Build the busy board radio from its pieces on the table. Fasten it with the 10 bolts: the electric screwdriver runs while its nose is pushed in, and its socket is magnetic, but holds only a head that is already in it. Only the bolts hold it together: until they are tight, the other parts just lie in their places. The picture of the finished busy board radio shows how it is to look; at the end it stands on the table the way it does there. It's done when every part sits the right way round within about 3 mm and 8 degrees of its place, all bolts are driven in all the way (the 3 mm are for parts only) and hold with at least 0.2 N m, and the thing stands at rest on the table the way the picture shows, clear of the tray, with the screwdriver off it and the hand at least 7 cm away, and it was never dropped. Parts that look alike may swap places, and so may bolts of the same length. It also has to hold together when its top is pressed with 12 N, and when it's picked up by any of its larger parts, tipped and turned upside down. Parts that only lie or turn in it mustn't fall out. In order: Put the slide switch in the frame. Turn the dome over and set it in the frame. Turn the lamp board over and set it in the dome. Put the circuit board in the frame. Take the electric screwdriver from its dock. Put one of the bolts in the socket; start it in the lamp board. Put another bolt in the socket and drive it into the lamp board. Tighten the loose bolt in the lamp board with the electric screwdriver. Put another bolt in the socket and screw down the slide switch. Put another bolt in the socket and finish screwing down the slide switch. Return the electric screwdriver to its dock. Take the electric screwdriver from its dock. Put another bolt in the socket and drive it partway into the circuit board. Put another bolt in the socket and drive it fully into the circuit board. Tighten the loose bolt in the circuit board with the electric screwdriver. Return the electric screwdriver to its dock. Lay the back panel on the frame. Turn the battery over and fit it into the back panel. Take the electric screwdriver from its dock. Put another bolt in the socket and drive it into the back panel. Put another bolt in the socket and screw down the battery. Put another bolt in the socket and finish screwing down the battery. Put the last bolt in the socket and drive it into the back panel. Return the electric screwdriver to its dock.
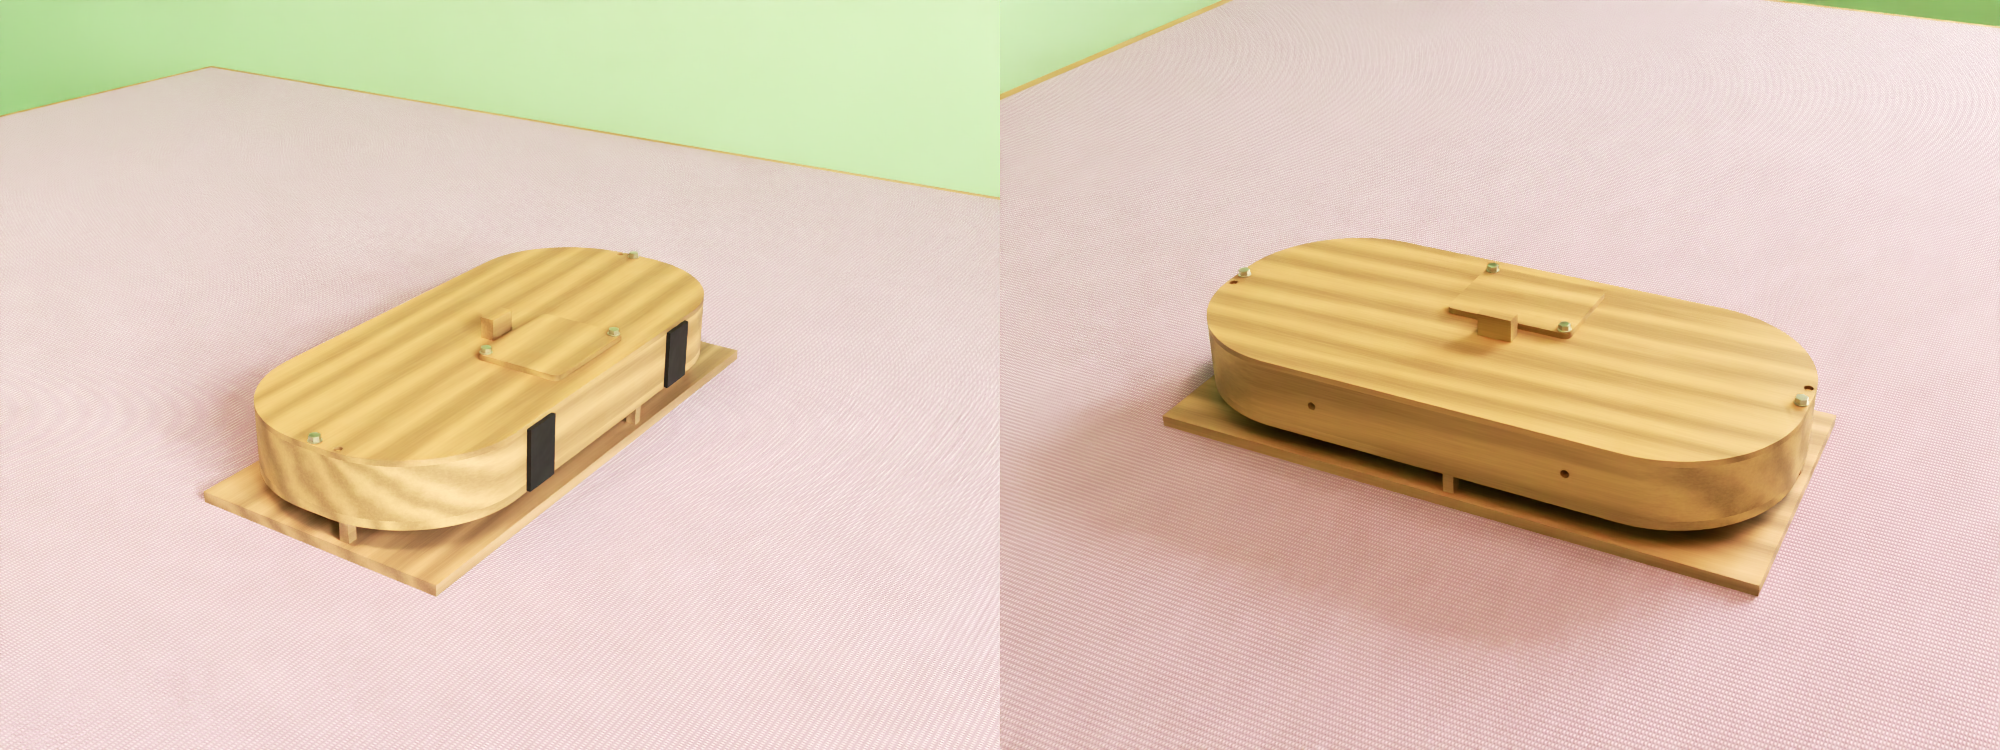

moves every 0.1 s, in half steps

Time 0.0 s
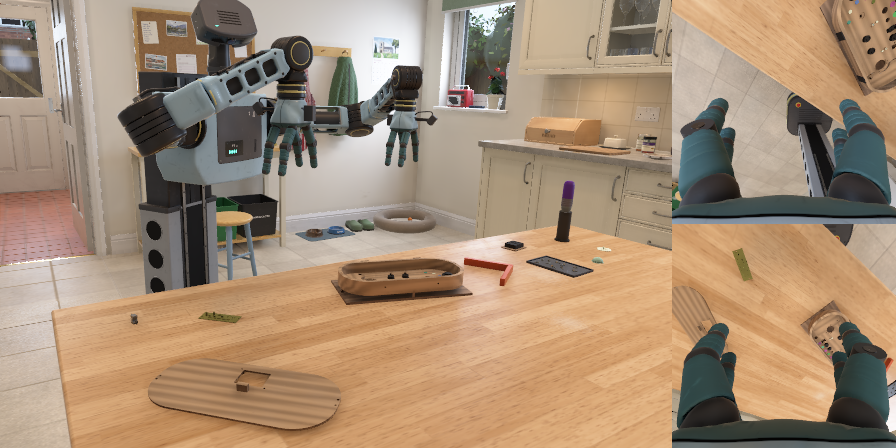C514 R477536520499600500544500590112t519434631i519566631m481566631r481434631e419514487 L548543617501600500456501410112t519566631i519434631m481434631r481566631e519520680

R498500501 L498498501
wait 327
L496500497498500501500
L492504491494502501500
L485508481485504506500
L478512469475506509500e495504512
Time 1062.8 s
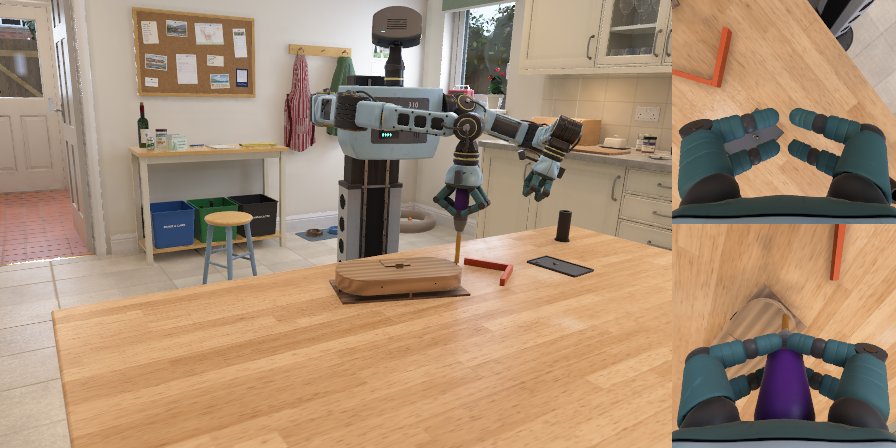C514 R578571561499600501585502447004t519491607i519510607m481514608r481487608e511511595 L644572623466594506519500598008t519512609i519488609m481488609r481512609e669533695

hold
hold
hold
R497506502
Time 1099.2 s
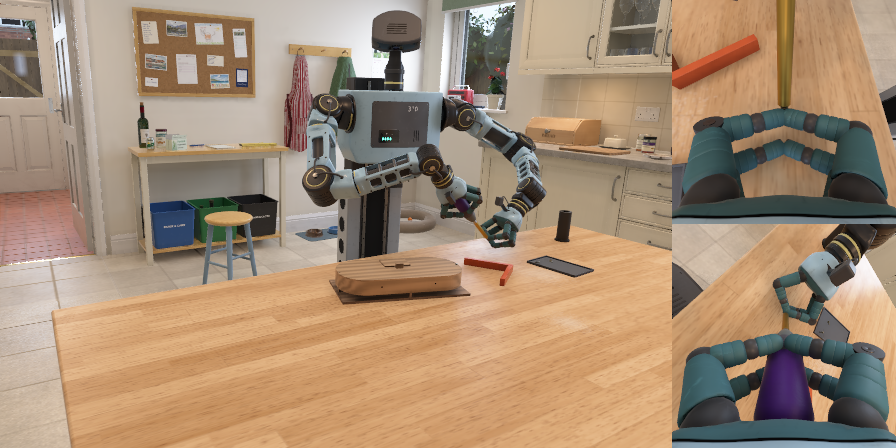C514 R597581616561572534579451463000t519492606i519508605m481514608r481487608e492562611 L618608626438570466451500587000t519504608i519496608m481494609r481506609e664544716

R497500499454450475500 Li500503498
R497500499440432467500
R496500500441434469500
R497500502459454477500
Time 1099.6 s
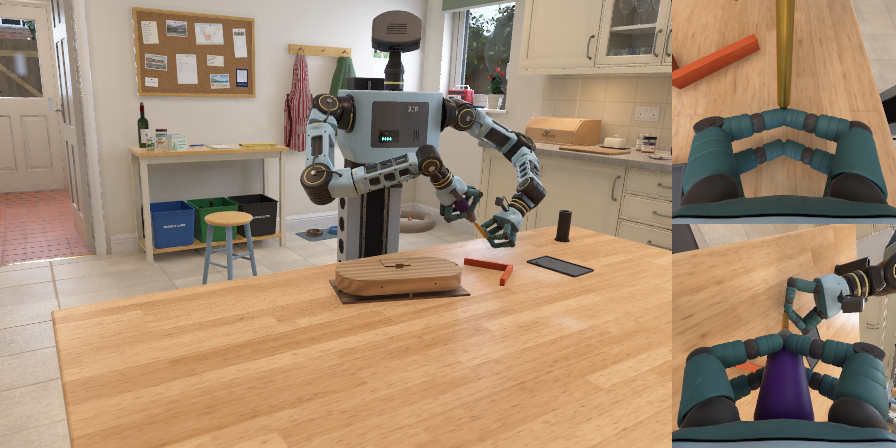C514 R596581616561572533575434505000t519492606i519508605m481514608r481487608e490561610 L618608626438570466451500587000t519504608i519496608m481494609r481506609e664544716

R498498501
R498496501494492497500
R496494500
hold
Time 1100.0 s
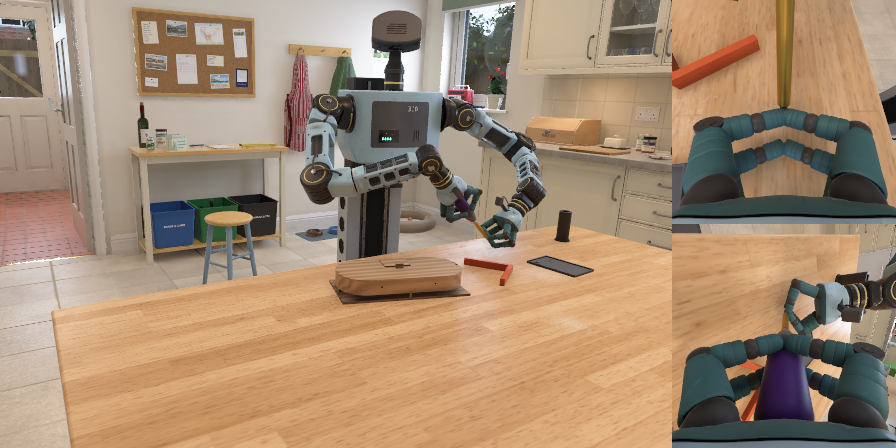C514 R596581616561572533571432519000t519492606i519508605m481513608r481487608e490560609 L618608626438570466451500587000t519504608i519496608m481494609r481506609e664544716

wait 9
R497496499
hold
hold
hold
hold
hold
hold
hold
hold
R496496500
R493494499
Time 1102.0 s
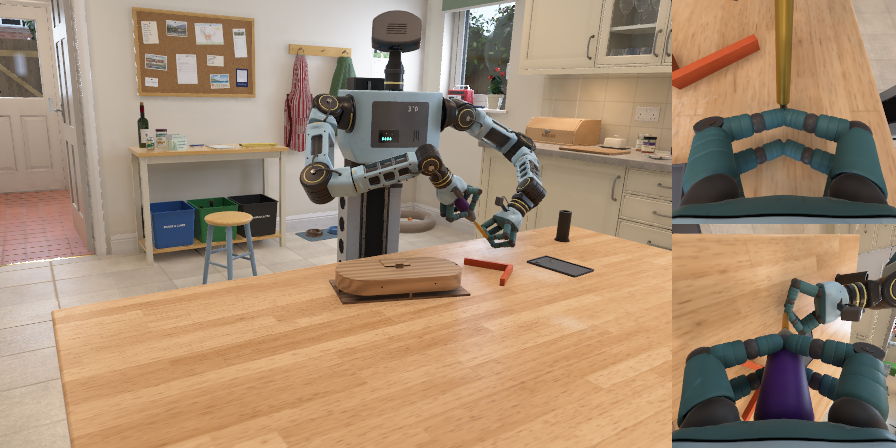C514 R596581615561572533571432518000t519492606i519508605m481513608r481487608e490560609 L618608626438570466451500587000t519504608i519496608m481494609r481506609e664544716

R489488497
R484484493
R481480490
R481480490
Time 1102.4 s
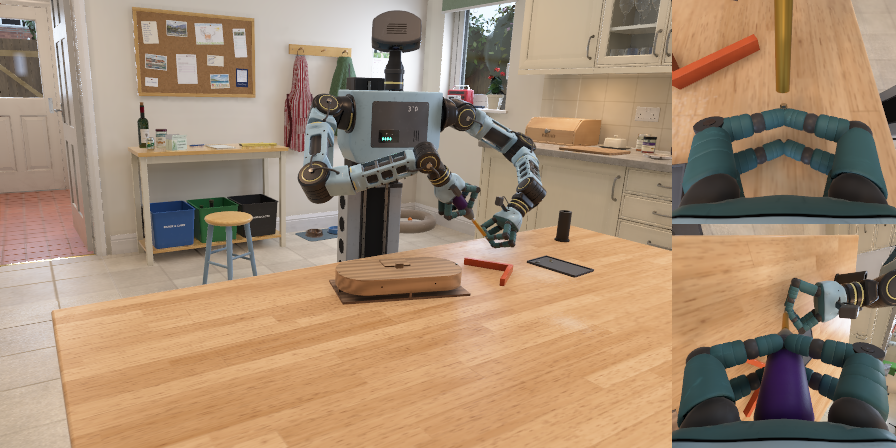C514 R595579614561572533571432518000t519492606i519508605m481513608r481487608e488559609 L618608626438570466451500587000t519504608i519496608m481494609r481506609e664544716

R483482491
R488486491
R492490493
hold
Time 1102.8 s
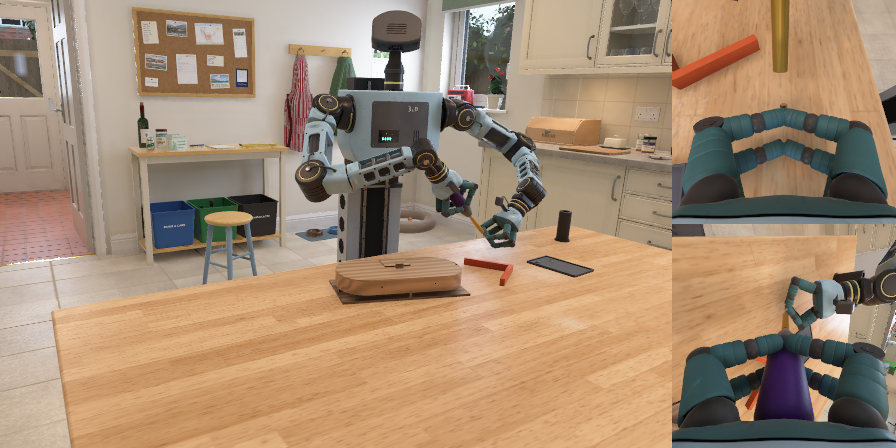C514 R592577612561572533571432518000t519492606i519508605m481513608r481487608e487558608 L618608626438570466451500587000t519504608i519496608m481494609r481506609e664544716

hold
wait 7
R501500506
R505506509
R512514514
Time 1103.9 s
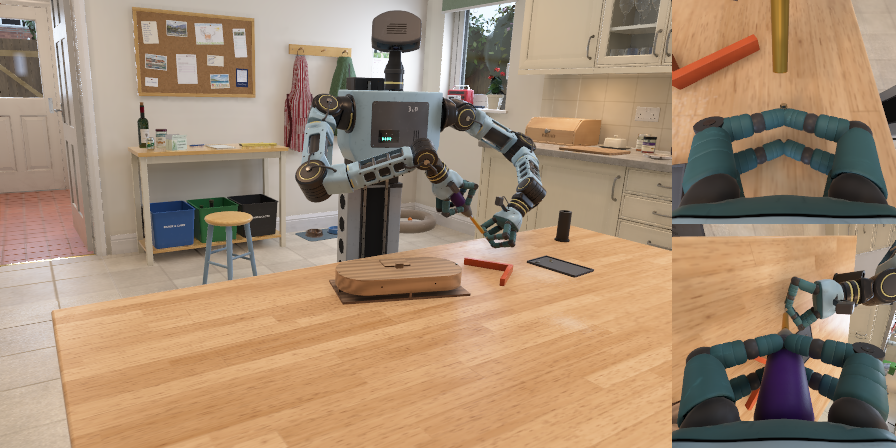C514 R593577613561572533571432518000t519492606i519508605m481513608r481487608e488558608 L618608626438570466451500587000t519504608i519496608m481494609r481506609e664544716

R516518516
R516518516
R511514512
R505508509
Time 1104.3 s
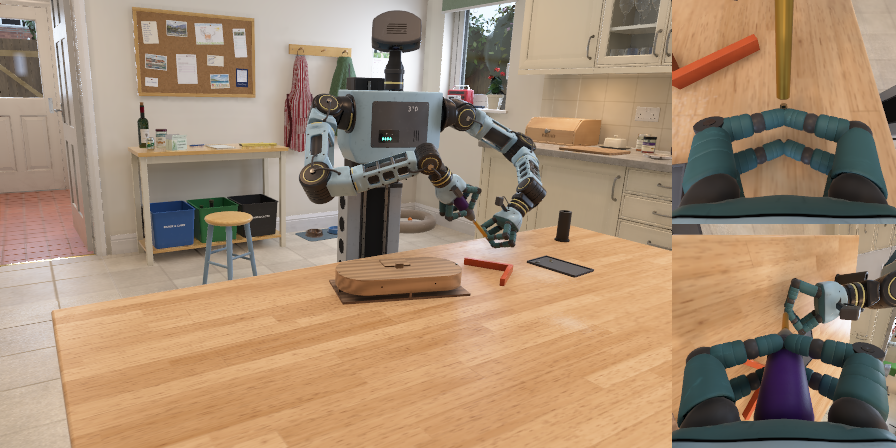C514 R596580615561572533571432518000t519492606i519508605m481513608r481487608e490560609 L618608626438570466451500587000t519504608i519496608m481494609r481506609e664544716

R500504504
hold
R497500504495496498500
R499500503476474486500
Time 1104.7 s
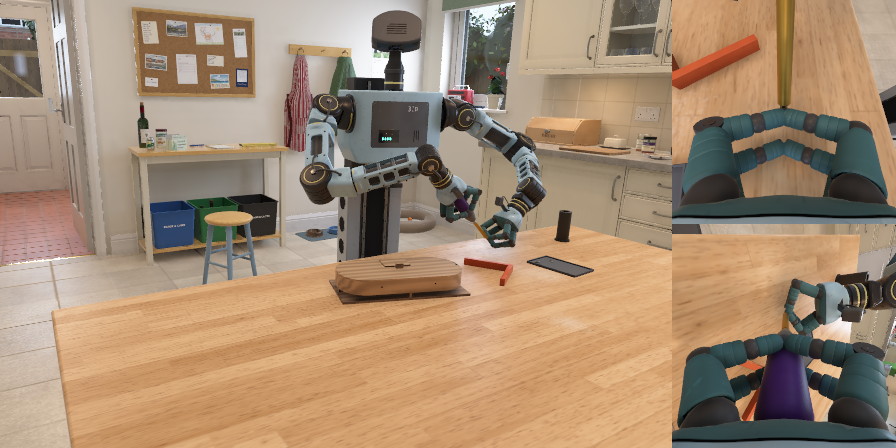C514 R596581616561572533571432518000t519492606i519508605m481513608r481487608e490560609 L618608626438570466451500587000t519504608i519496608m481494609r481506609e664544716

R498500501453448474500
R498500501440432467500
R498500501441434469500
R498498501460454479500
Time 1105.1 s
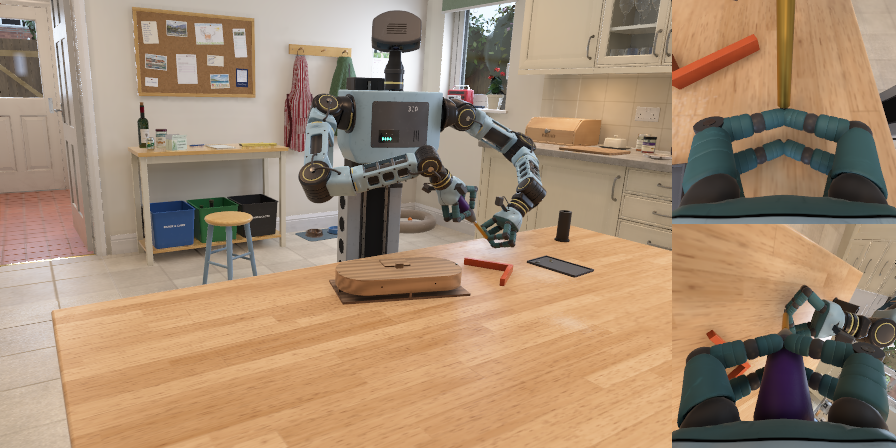C514 R596582615562572532546434559000t519492606i519508605m481513608r481487608e489559608 L618608626438570466451500587000t519504608i519496608m481494609r481506609e664544716

R497498502483482491500
R497498502523526512500
R497496502555564529500
R498496501578588541500
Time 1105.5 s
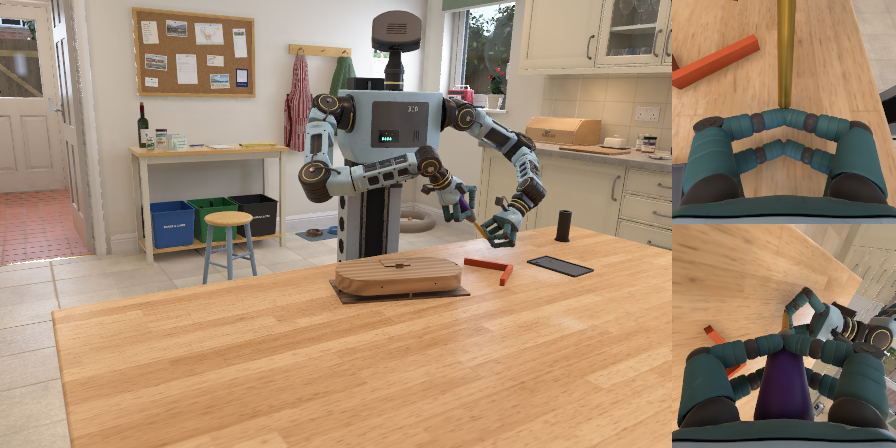C514 R596582615562572532546434560000t519492606i519508605m481513608r481487608e489559608 L618608626438570466451500587000t519504608i519496608m481494609r481506609e664544716

R498496501586598546500
R498496501586598548500
R498496501581594546500
R497494499557566532500
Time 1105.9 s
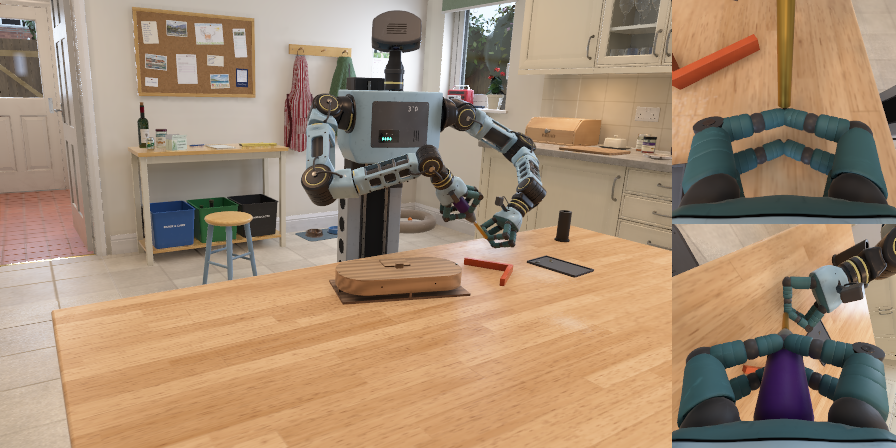C514 R596581616561572534579439489000t519492606i519508605m481513608r481487608e491562611 L618608626438570466451500587000t519505609i519496609m481494609r481506609e664544716

R497496499526530513500
R497498499483484491500 Lt500497498i500504497m500505497r500495497
R497500502454450475500 Lm500505496r500495496
R497500502440432467500 Li500505496m500506496r500494496
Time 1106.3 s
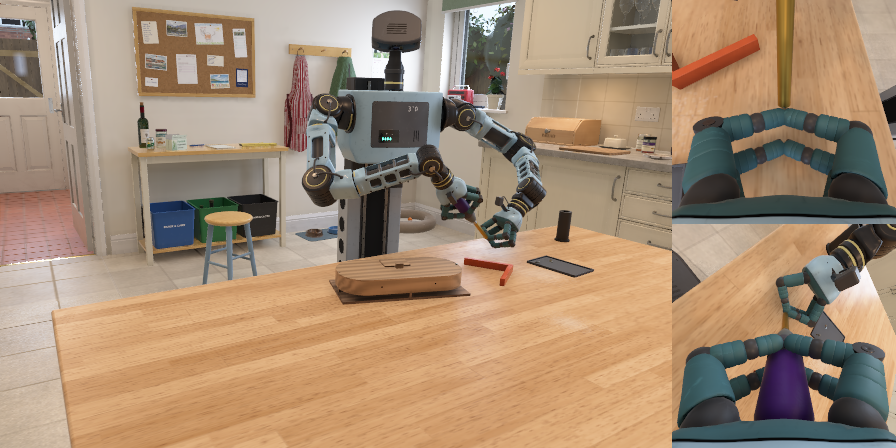C514 R597581616561572534579447471000t519492605i519508605m481513608r481487608e491562611 L618608626438570466451500587000t519504609i519495609m481494609r481506609e664544716

R498500501441434469500 Lt500496497m500507495
R498500501459454477500 Li500506495r500493495
Li500505496m500506496r500494496
R496498500 Li500506495m500506495r500493495
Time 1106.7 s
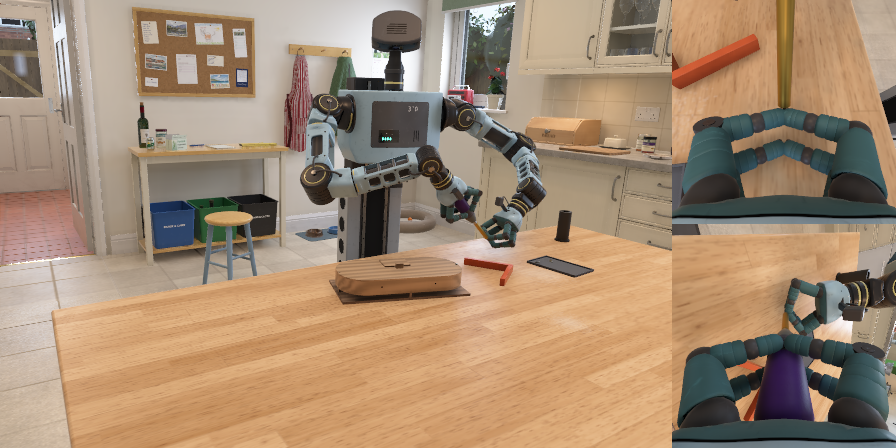C514 R597582616561572533571432517000t519492605i519508605m481513608r481487608e490561610 L618608626438570466451500587000t519504609i519495609m481495609r481506609e664544716

R496496500497500499500 Lm500507495
Lt500495496i500507494m500508494r500492494
R496496500 Li500508494
R496496500500500500500 Lm500509493r500491493
